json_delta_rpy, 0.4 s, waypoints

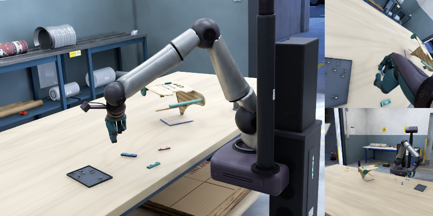R 458 302 93, 0 -1 -100, 78 -63 0, 3, tips 18 34 107, 18 60 108, 6 43 74, -10 40 66, -21 39 60. Base. Camera -560 1277 622, 60 -75 -28, -79 -61 -6

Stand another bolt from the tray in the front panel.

{"arm": {"position": {"x": -35.5, "y": 90.9, "z": -40.6}, "rotation": {"roll": 0.0, "pitch": 0.0, "yaw": -1.2}, "thumb": {"thumb_x": 0.1, "thumb_y": 0.1, "thumb_z": 0.0}, "index": {"index_x": 0.0, "index_y": -0.1, "index_z": -0.1}, "middle": {"middle_x": 0.0, "middle_y": 0.1, "middle_z": 0.2}, "little": {"little_x": -0.3, "little_y": 0.3, "little_z": -0.3}}, "base": {"forward": -0.1, "left": -0.2, "turn_left": 0.0}}
